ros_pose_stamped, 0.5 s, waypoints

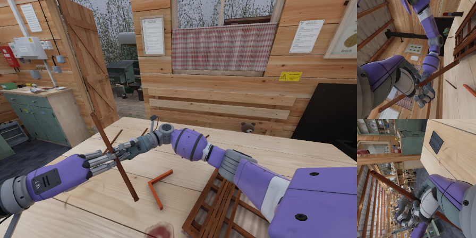R 527 -64 274, -45 79 41, 54 61 -58, 0, tips 18 35 106, 18 57 107, 6 45 63, -10 43 56. L 497 -48 262, 49 -74 -45, 51 67 -54, 24, tips 15 -27 124, 24 -66 125, 6 -67 126, -10 -40 66. Base. Head -38 26. Camera 174 -57 531, 71 -55 -44, -62 -79 0
right_pose: {position: {x: 0.5272, y: -0.0640, z: 0.2743}, orientation: {x: -0.415, y: -0.353, z: -0.153, w: 0.825}}
right_gripper: {position: 0.0005}
right_thumb: {thumb_x: 0.0180, thumb_y: 0.0355, thumb_z: 0.1062}
right_index: {index_x: 0.0185, index_y: 0.0573, index_z: 0.1073}
right_middle: {middle_x: 0.0062, middle_y: 0.0447, middle_z: 0.0628}
right_ring: {ring_x: -0.0099, ring_y: 0.0428, ring_z: 0.0560}
left_pose: {position: {x: 0.4973, y: -0.0480, z: 0.2625}, orientation: {x: 0.140, y: 0.841, z: -0.381, w: 0.357}}
left_gripper: {position: 0.0239}
left_thumb: {thumb_x: 0.0151, thumb_y: -0.0274, thumb_z: 0.1243}
left_index: {index_x: 0.0236, index_y: -0.0659, index_z: 0.1254}
left_middle: {middle_x: 0.0062, middle_y: -0.0667, middle_z: 0.1256}
left_ring: {ring_x: -0.0102, ring_y: -0.0405, ring_z: 0.0661}
base: {forward: 0.0000, left: 0.0000, turn_left: 0.000}
head: {pan: -0.663, tilt: 0.459}

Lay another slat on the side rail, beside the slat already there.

right_pose: {position: {x: 0.5272, y: -0.0640, z: 0.2744}, orientation: {x: -0.415, y: -0.353, z: -0.152, w: 0.825}}
right_gripper: {position: 0.0000}
right_thumb: {thumb_x: 0.0189, thumb_y: 0.0433, thumb_z: 0.1023}
right_index: {index_x: 0.0195, index_y: 0.0511, index_z: 0.1041}
right_middle: {middle_x: 0.0062, middle_y: 0.0448, middle_z: 0.0628}
right_ring: {ring_x: -0.0099, ring_y: 0.0424, ring_z: 0.0561}
left_pose: {position: {x: 0.5069, y: -0.0686, z: 0.2537}, orientation: {x: 0.126, y: 0.815, z: -0.426, w: 0.373}}
left_gripper: {position: 0.0244}
left_thumb: {thumb_x: 0.0153, thumb_y: -0.0269, thumb_z: 0.1249}
left_index: {index_x: 0.0237, index_y: -0.0661, index_z: 0.1258}
left_middle: {middle_x: 0.0061, middle_y: -0.0669, middle_z: 0.1257}
left_ring: {ring_x: -0.0102, ring_y: -0.0405, ring_z: 0.0662}
base: {forward: 0.0000, left: 0.0001, turn_left: 0.000}
